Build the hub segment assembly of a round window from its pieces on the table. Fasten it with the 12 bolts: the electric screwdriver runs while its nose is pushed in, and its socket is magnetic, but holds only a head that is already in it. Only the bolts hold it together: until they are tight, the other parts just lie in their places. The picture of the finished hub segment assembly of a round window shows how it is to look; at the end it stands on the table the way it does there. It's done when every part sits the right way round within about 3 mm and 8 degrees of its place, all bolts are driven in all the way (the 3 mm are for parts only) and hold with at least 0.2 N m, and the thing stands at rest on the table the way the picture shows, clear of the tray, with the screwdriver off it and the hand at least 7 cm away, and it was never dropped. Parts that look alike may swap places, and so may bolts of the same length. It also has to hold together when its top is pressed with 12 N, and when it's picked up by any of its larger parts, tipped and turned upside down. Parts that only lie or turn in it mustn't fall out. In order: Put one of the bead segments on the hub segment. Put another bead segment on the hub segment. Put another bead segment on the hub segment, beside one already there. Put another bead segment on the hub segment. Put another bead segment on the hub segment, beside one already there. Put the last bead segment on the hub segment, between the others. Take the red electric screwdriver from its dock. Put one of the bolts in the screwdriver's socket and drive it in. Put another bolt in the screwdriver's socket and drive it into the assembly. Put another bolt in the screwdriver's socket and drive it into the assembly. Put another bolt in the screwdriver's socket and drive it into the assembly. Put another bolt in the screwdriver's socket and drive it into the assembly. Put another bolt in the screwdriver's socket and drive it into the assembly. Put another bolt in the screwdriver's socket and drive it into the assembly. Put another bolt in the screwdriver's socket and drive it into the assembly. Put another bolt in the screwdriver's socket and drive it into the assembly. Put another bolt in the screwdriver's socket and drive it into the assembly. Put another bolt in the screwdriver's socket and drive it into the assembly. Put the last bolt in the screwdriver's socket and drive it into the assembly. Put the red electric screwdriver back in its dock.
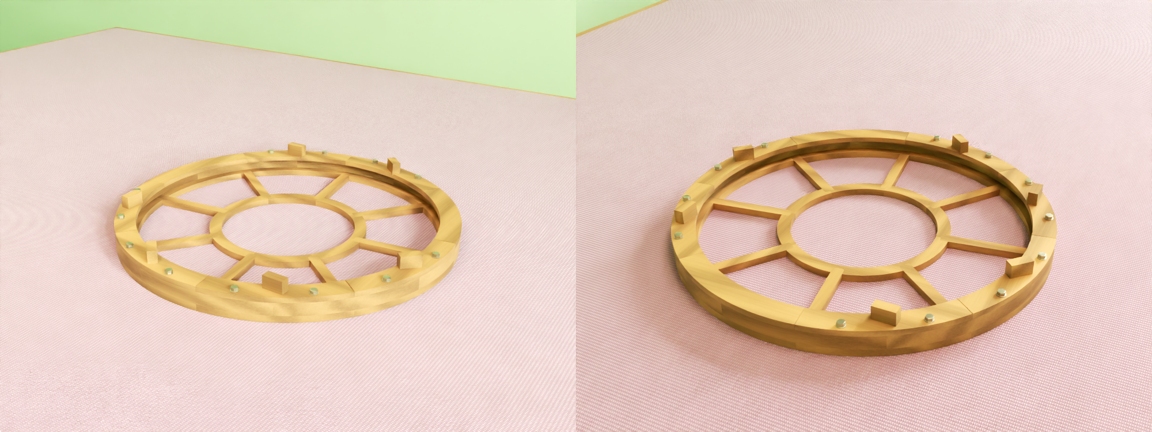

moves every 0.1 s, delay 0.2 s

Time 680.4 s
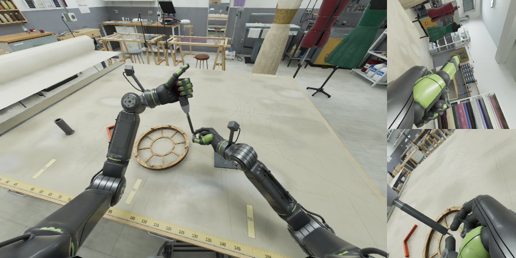C545 R496599341406524524530525592003t518534606i518560607m506544569r490542560l478540556e582620260 L498546351586464463455483412000t565405579i522467566m505468567r489469567l471455575e427607290 E500545

R517501493m500500502r500500502l500500502
R517501493
R511500496m500501501
R503499498r500499501
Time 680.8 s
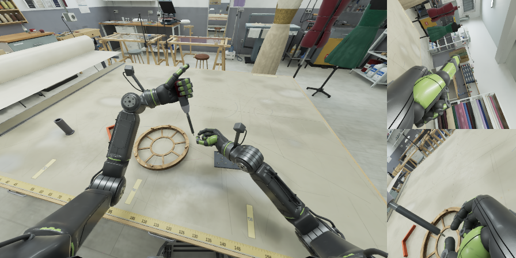C545 R501599339406524524530525592004t518533607i518561607m506543573r490541564l478539558e586618257 L498546351586464463455483412000t565405579i522467566m505468567r489469567l471455575e427607290 E500545

hold
hold
hold
hold
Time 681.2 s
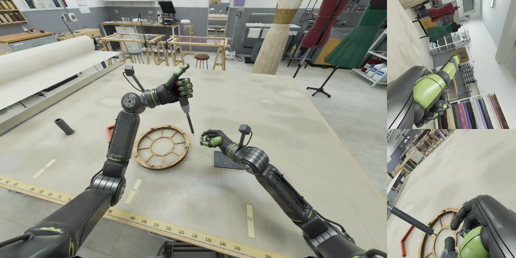C545 R504600338406524524530525592004t518533607i518561607m506544574r490540566l478540559e589618255 L498546351586464463455483412000t565405579i522467566m505468567r489469567l471455575e426607290 E500545

hold
hold
hold
hold
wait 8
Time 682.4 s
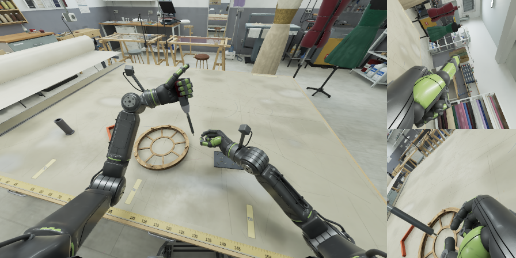C545 R504600338406524524530525592004t518533607i518561607m506544574r490540566l478540559e589618255 L498546351586464463455483412000t565405579i522467566m505468567r489469567l471455575e426607290 E500545

hold
hold
hold
hold
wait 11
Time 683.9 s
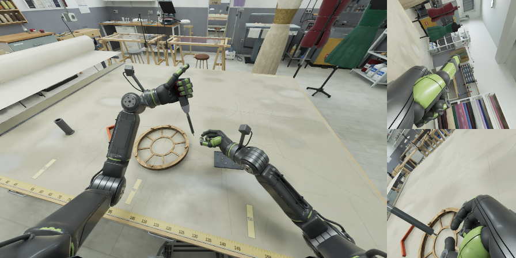C545 R504600338406524524530525592004t518533607i518561607m506544574r490540566l478540559e589618255 L498546351586464463455483412000t565405579i522467566m505468567r489469567l471455575e426607290 E500545

hold
hold
hold
hold
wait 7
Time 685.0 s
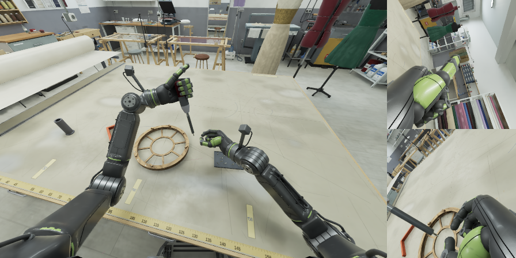C545 R504600338406524524530525592004t518533607i518561607m506544574r490540566l478540559e589618255 L498546351586464463455483412000t565405579i522467566m505468567r489469567l471455575e426607290 E500545

hold
hold
hold
hold
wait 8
